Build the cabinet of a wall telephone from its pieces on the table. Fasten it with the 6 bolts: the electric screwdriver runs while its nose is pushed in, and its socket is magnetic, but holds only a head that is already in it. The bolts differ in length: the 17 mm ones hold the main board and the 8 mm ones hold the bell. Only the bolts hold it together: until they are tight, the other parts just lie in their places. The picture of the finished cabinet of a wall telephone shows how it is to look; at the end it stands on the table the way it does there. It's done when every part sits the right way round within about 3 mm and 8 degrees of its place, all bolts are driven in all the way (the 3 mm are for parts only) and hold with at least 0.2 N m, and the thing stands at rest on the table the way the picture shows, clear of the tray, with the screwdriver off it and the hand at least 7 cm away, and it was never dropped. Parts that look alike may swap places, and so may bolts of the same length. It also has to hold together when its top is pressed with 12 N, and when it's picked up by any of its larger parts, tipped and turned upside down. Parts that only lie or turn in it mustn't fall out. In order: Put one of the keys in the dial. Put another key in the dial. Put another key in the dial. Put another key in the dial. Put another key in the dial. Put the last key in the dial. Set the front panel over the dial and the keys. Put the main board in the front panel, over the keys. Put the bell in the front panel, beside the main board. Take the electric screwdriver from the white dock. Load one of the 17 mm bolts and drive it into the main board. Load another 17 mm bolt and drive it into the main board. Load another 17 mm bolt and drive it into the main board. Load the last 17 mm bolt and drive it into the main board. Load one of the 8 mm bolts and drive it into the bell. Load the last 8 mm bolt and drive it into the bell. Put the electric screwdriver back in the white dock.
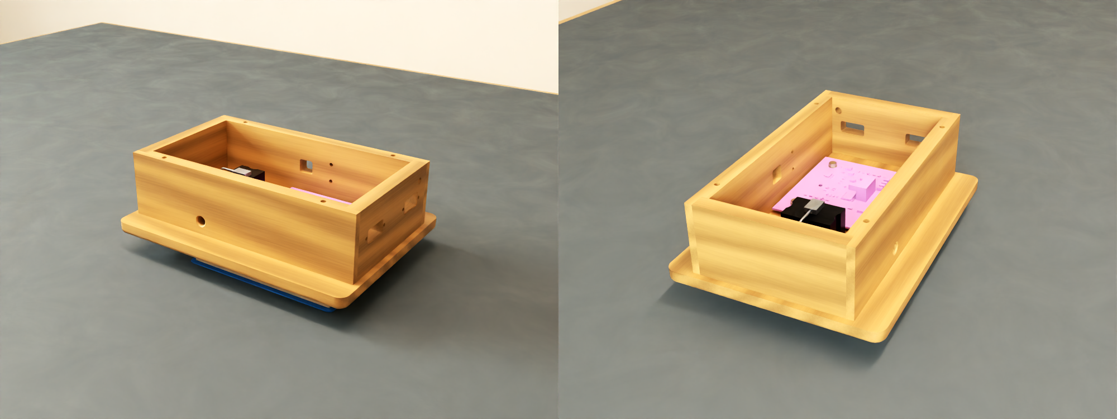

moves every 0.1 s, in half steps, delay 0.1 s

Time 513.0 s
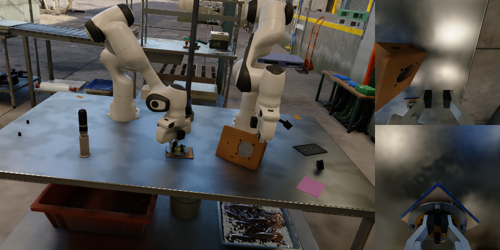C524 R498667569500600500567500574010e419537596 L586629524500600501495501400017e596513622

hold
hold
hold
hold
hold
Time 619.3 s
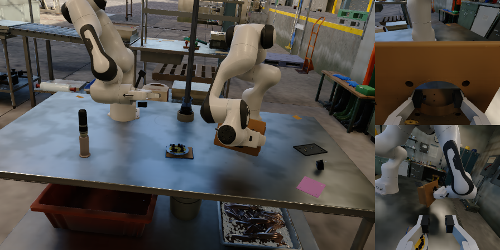C524 R480602560600494496494466406025e379524633 L576637553540537584590498457046e573537592

R531502477431504505500 L460472504497452501500
R531514479436504505500 L458474503497448501500e515486507
R530522481440504505500 L455474500500448500500
R535526482450502505500 L453474499502448501500
R540524485460502504500 L455476500502448501500
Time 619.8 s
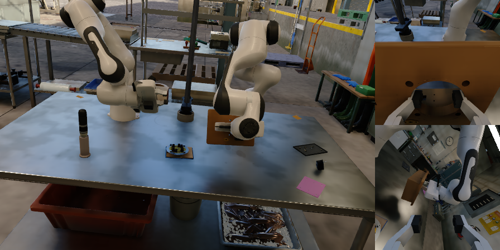C524 R489604554600495495493417445049e381527624 L565630553501541591600495501046e577534594

R541520490473502502500 L458474500504448500500
R539516494485502502500 L458474500506448501500
R537510497 L458474500508450502500
R534500498499502502500 L457474502510450504500
R523498498 L457474502512450503500
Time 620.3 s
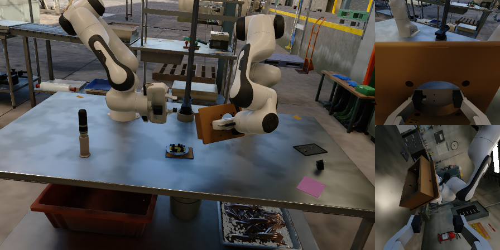C524 R500608551600496496494406466049e384533613 L553623554459537583588493547046e583527599

L457472502512450503500
R500500500 L458474503513450506500
L460474504515450507500
L462474505516452508500
L462470505516452508500
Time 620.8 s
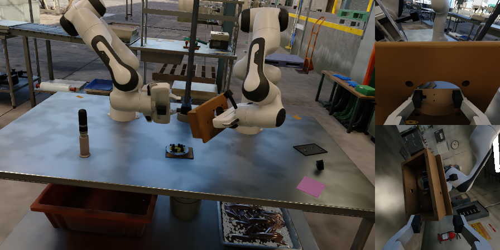C524 R503608551600496495495406466049e385533612 L541616554424526560558486580046e588520608

L462470505518452509500
L461470506519454512500
L464474508518458513500
L472476507518462513500
L478480505514468511500
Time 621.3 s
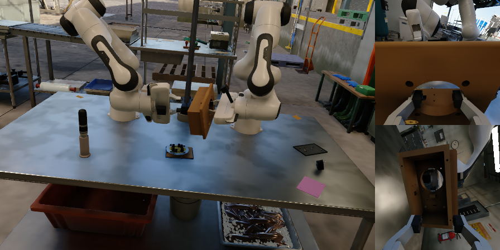C524 R503608551600496495495406466049e385533612 L531609556404511525522474594046e593513621

L481484505511474509500
L486490503507484507500
hold
hold
hold
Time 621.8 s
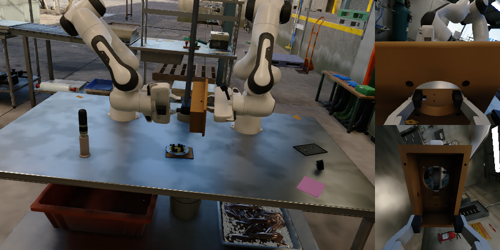C524 R503608551600496495495406466049e385533612 L527606557400503506505466594046e595511628

hold
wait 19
R506500499
R514502499
R523502500
R531500500e507514481
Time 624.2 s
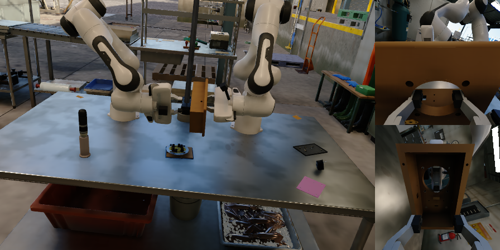C524 R505608551600496495495406466049e385533611 L527606557400503507505466594046e595511627

R537500501
R538500503500502500500 L500498500
R535498500
R529500499
R522500499
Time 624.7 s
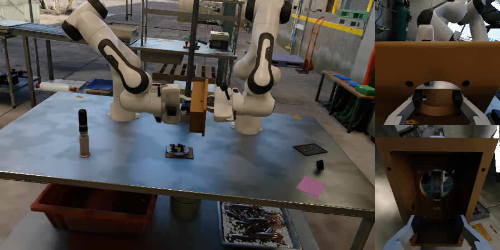C524 R514608551600496494494406466049e389536605 L527606557400503507505466594046e595511627

R517500499500500500525
R510498499
hold
hold
hold
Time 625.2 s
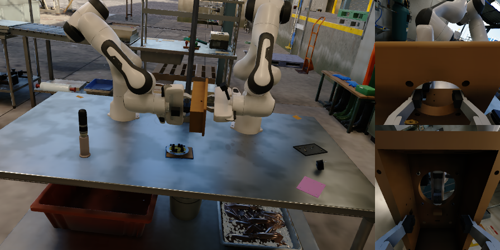C524 R517608551600496494494406466071e391537603 L527605557400503507505466594045e595511627

hold
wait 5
L500500500500500500490
L500500500500500500490
L500500500500500500490
L500500500498500499494
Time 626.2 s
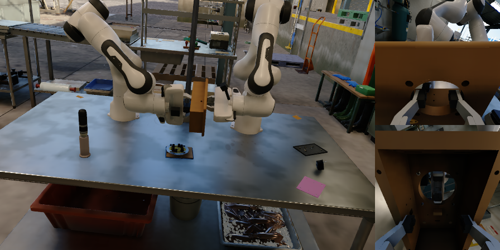C524 R517608551600496494495406466070e391537603 L527605557400503507505466594034e595511627

hold
hold
hold
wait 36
L504498500
L517498499
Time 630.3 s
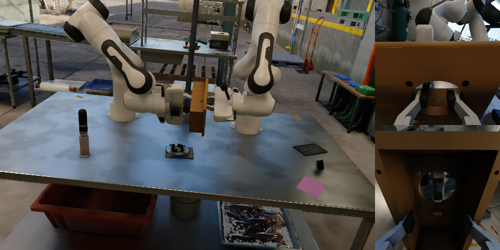C524 R517608551600497494495406466070e391537603 L527605557400503507505466594028e595511628

L531498496
L542500493
R500500500 L552504488498500496500
R502500501497500501500 L563508478492500490500
R502502501492500505500 L569514468486502484500
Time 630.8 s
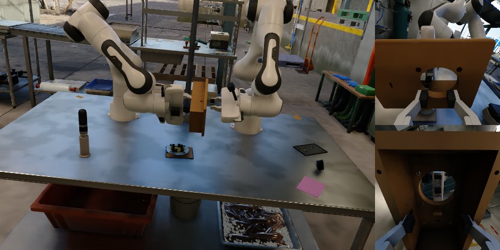C524 R517608551600497494495406466070e391537603 L536606555400504507505467594028e598511628

R501506503485498512500 L571522457482504480500
R500512504481496519500 L574528449478504475500
R500516507474492524500 L576534446475506468500
R499522509468490529500 L582538447472508466500
R496524507463488534500 L586540452470510465500
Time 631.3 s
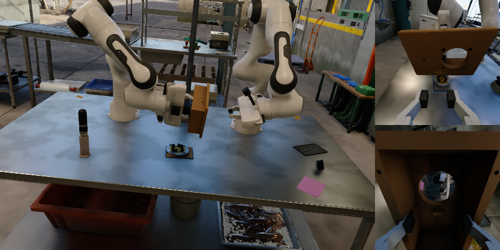C524 R517611552599510497509402481070e396532606 L555612544404526507503484599028e600512623

R495526509462486535500 L592542458471512463500
R495526511463482534500 L594542466472514462500
R495526511465480535500 L597542473472516462540
R496524507465478535500 L596540474472518462540
R496522507465474535500 L597542475473520460540e494508482
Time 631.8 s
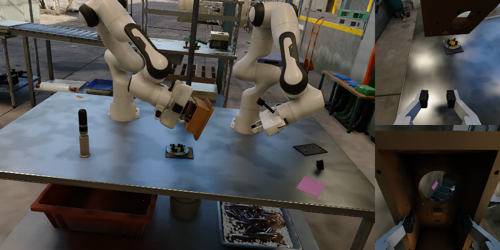C524 R516619554591542503541411519070e409522613 L581623533419558507515509599028e600514618

R493522507466472533500 L598540471476522459540
R494522510468470532500 L594540466478522460500
R495524509471468532500 L593540463479524459500
R496524510473466533500 L592542461480526460500
R495524509476464532500 L593544459483528459500
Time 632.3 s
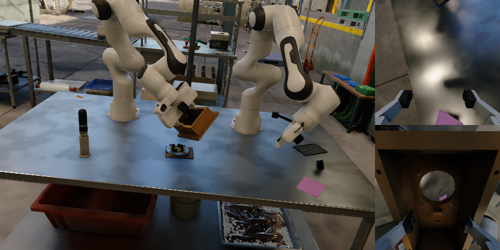C524 R515626557571570508554438557070e421518620 L607634525446584505541521589080e599518611

R495522511477462530500 L595544457485528460500
R494524510478460531500 L593538456487528459500
R495524511481458531500 L590534457489528460500e483536452
R494522510484458530500 L581530461492526464500
R494522510487458529500 L569528465493522470500
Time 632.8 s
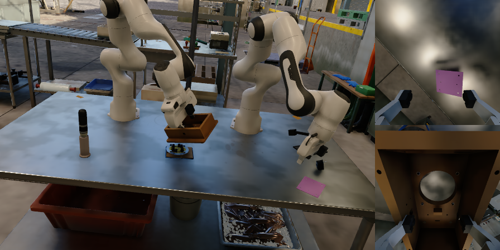C524 R513633560542590513541469586071e429517621 L633644514480598503569512571080e596526598

R495522509489456529500 L557524472494518475500
R494522506492456528500 L540520480495512481500
R492524505496462526500 L520510491497506489500
R494526506499468521500
R496528507499476516500
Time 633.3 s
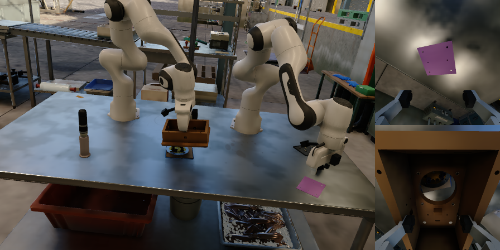C524 R511640562510598514509485598071e435520618 L646650507499600501580500560080e595533590

R499528506498482511500
R501528503500490504500
R500526500501496503500
R500522500
R500516500
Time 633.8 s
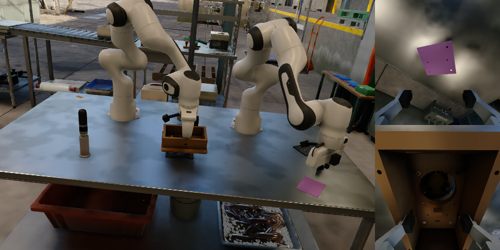C524 R510648563498599515495485599071e438525612 L646650507500600500580500560080e595533591

hold
hold
hold
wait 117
R499500497
R499502497
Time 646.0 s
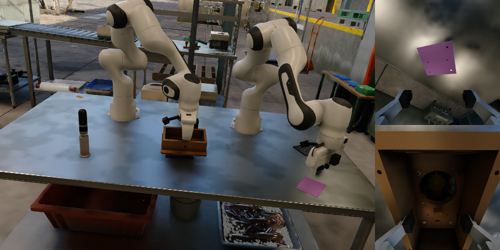C524 R510650563498599515495485599071e438526611 L646650507500600500580500560080e595533591

R498504499
hold
R498500499
hold
hold
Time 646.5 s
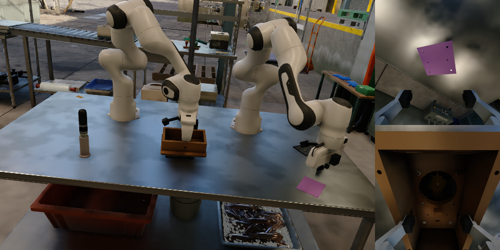C524 R510651562498599515495485599071e438526610 L646650507500600500580500560080e595533591

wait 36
R502500501
R502502501
R502504501
R500502500
R499502502
hold
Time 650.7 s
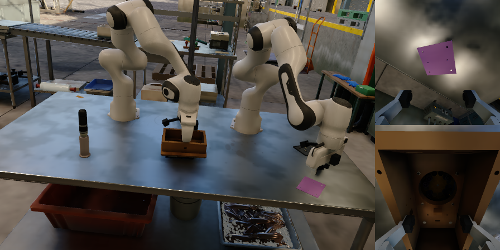C524 R510653562498599515495485599071e438527609 L646650507500600500580500560080e595533591

R501500503
R500500504
R499500506498500499500
R498502508497498498500
R498502508494498499500
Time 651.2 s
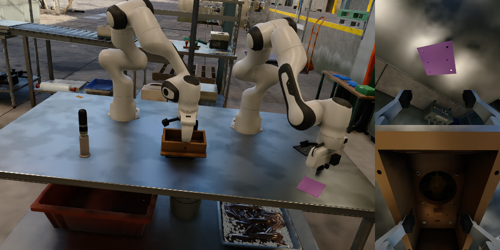C524 R510653563498599513495487599071e438526610 L646650507500600500580500560080e595533591

R501504506491502499500
R502504504491504499500
R502504504493500500500
R502504504493496500500
R501504503493498500500
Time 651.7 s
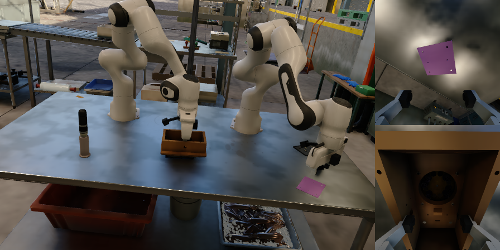C524 R510653564499600504496496600071e440525613 L646650507500600500580500560080e595533591

R501506503494500499500
R500506500
R498506499
R500508500
hold
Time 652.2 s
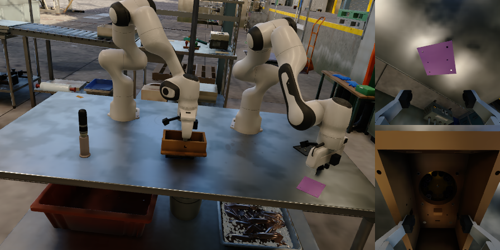C524 R510654565499600500495500600071e441524614 L646650507500600500580500560080e595533591

R500512500
hold
R500500500
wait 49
R500498500
R499494497504500500500
R500488493512500500500
R502486489519500500500
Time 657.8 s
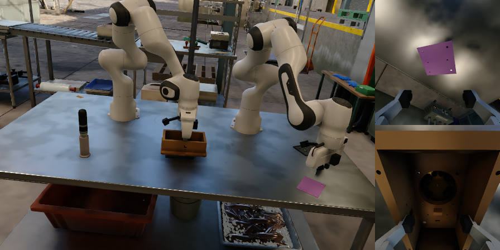C524 R510654565499600501495499600071e441524614 L646650507500600500580500560080e595533591

R500488488521500501500
R501492491518500502500
hold
hold
hold
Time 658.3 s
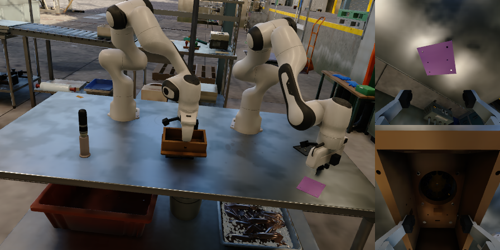C524 R510652562498599516495484599071e438526610 L646650507500600500580500560080e595533591

hold
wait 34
R499502497
R499504497
R498504499
R500502500
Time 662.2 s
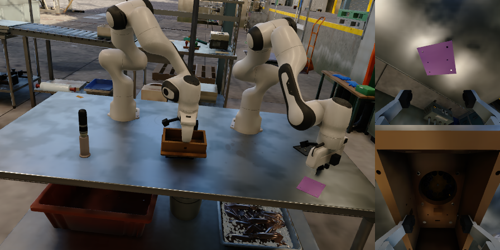C524 R510652562498599515495485599071e438527609 L646650507500600500580500560080e595533591

R499500502
R498500503
R499500506
R499500506500500500500
R500500507496500500500
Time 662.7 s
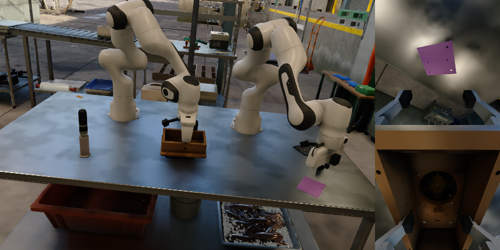C524 R510653562498599514495485599071e438527610 L646650507500600500580500560080e595533591

R499502509494500499500
R500502507491502499500
R500504504491504499500
R500504504491502499500
R498504503493498500500
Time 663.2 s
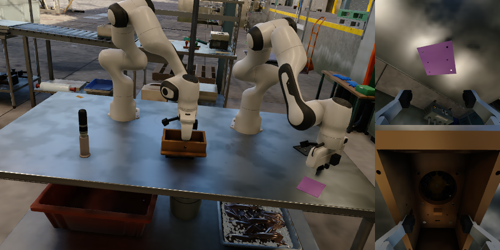C524 R510653564500600506496494600071e439525612 L646650507500600500580500560080e595533591

R498504503493498500500
R499504502496500500500
R500504500497500501500
R498506499
R498508499
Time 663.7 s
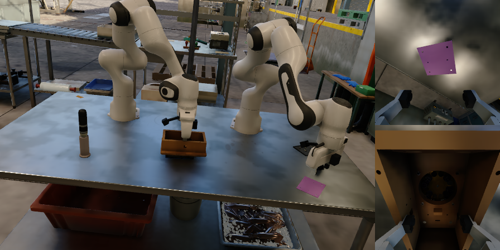C524 R510654565500600499496501600071e441524614 L646650507500600500580500560080e595533591

R498510499
hold
R498512499
hold
R500500500
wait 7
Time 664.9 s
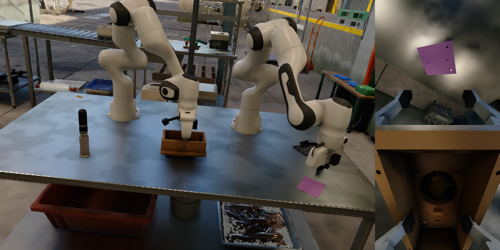C524 R510654565500600499496501600071e441524614 L646650507500600500580500560080e595533591

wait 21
R500502500
R500504500
R498506499
R498508499
R499512497
R499514497
R500500500
hold
hold
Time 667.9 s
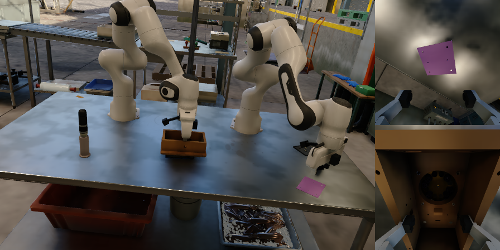C524 R510654565500600499496501600071e441524614 L646650507500600500580500560080e595533591

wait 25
R498498499
hold
R500492496507500500500
R504486490516500501500
R504486486521500501500
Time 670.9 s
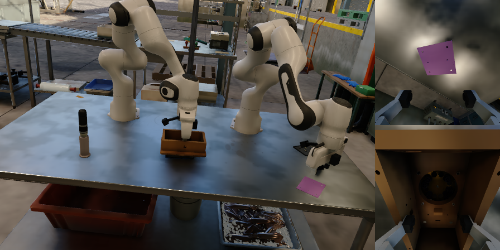C524 R510653564499600503495497600071e440524614 L646650507500600500580500560080e595533591

R503490488521500501500
R502494492514502499500
hold
R500496500500500500500
R500498500
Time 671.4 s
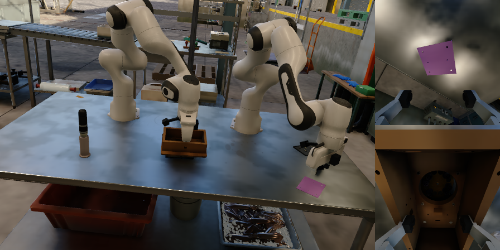C524 R511652562499599516496484599071e438527610 L646650507500600500580500560080e595533591

hold
hold
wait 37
R500502500
R500504500
R500504500
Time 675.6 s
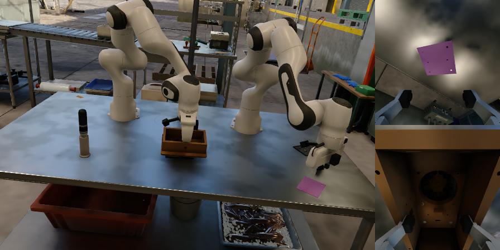C524 R511652562499599515496485599071e438527610 L646650507500600500580500560080e595533591

R500502500
R501500503
R500500504
R500500504
R497500505497500501500
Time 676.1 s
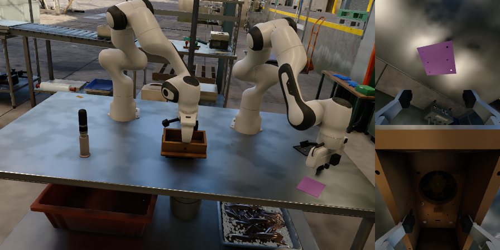C524 R511653563499599515496485599071e439527609 L646650507500600500580500560080e595533591

R498502508493498500500
R498502508489500498500
R499502506489504498500
R500502504491504499500
R500502504493500500500
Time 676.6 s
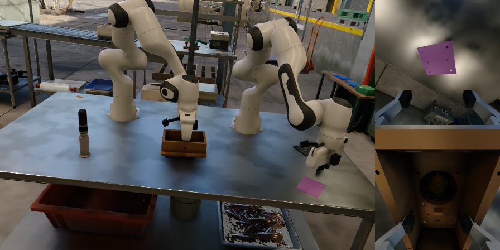C524 R510654564500600505496495600071e439525612 L646650507500600500580500560080e595533591

R500502504493498500500
R501502503493500500500
R500502500493502500500
R500504500
R500506500
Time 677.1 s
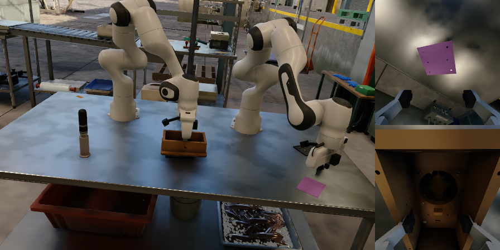C524 R510655565500600498495502600071e441524614 L646650507500600500580500560080e595533591

R498502499500500500500
R499502497
R498502499
hold
R500500500
